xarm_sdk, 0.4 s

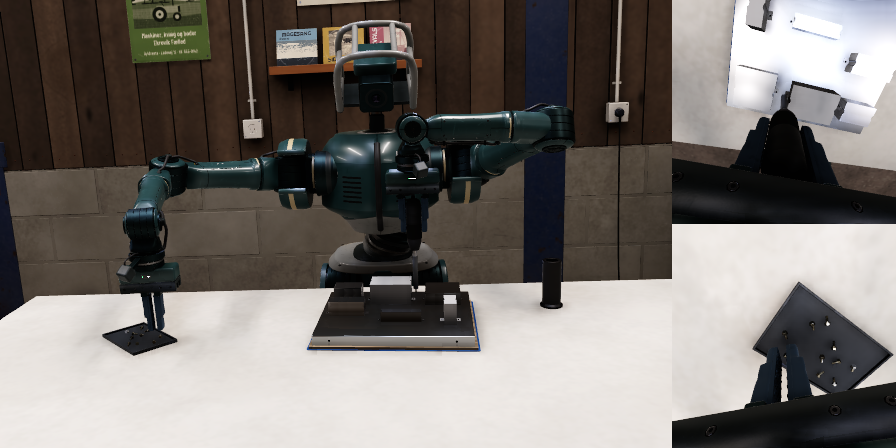R 500 -453 801, -1 2 -100, 7 -100 -2, 8. L 343 77 951, 0 0 -100, -6 -100 0, 33. Base. Camera 1792 35 1279, -97 -8 -21, -8 100 -5
right.set_servo_cartesian([499.8, -453.0, 800.7, -179.0, 0.3, 3.8])
right.set_gripper_position(59)
left.set_servo_cartesian([343.0, 77.0, 951.1, -179.8, 0.1, -3.5])
left.set_gripper_position(255)
base.move(0.0, 0.0, 0.0)

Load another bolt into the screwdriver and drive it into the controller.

right.set_servo_cartesian([500.9, -455.8, 794.4, -179.8, 0.2, 3.0])
right.set_gripper_position(68)
left.set_servo_cartesian([343.1, 77.0, 952.2, -179.8, 0.1, -3.5])
left.set_gripper_position(117)
base.move(-0.1, 0.2, 0.0)
